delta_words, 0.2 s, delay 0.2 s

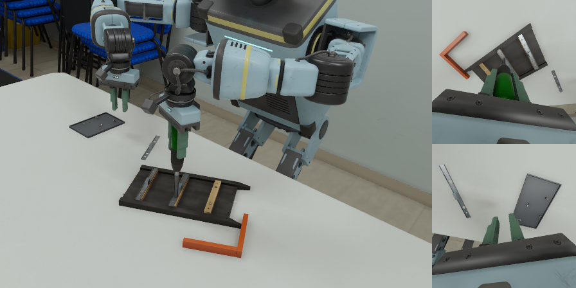R -247 613 1251, 0 100 0, -98 0 19, 22. L -48 539 900, 0 100 0, -53 -1 85, 31. Base. Camera 1461, 4 50 87, 100 -8 0

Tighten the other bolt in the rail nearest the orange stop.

R right 0 L down 1 tipaway 0 close 31
